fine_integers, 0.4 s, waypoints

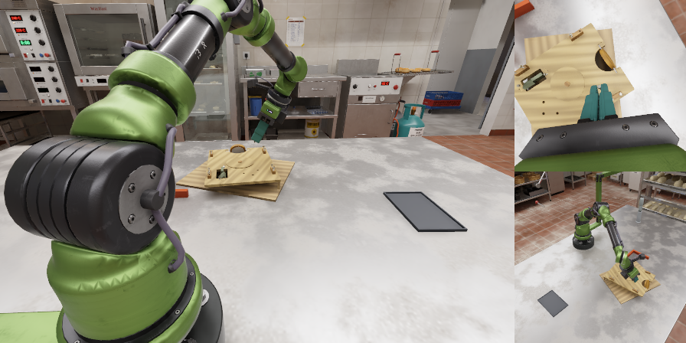R 541 -143 96, 20 43 -88, 95 -30 7, 6. Camera -174 -122 314, 90 -2 -43, -3 -100 -1
54135,-14332,9612,-22744,-16974,-6337,606

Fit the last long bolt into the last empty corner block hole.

55618,-6095,8466,-20192,-16282,-7155,556
